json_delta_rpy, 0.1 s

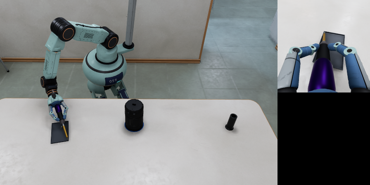R 279 -471 55, 89 -8 -44, -29 -84 -45, 22, tips 0 -20 146, 17 9 146, -14 9 145. Base. Camera 1317 -610 1109, -63 40 -66, 53 85 1

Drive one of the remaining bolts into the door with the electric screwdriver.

{"arm": {"position": {"x": 1.1, "y": -0.6, "z": 0.0}}}
